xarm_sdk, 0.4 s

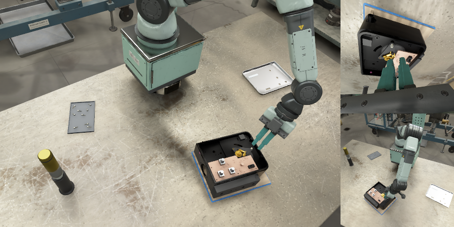R 512 41 122, 4 -48 -88, 98 19 -6, 12. Camera 662 -489 829, -46 40 -80, 57 82 8
arm.set_servo_cartesian([511.9, 41.2, 121.9, -175.9, 28.6, 103.2])
arm.set_gripper_position(108)

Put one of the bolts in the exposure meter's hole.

arm.set_servo_cartesian([502.6, 38.6, 108.7, -180.0, 26.9, 95.7])
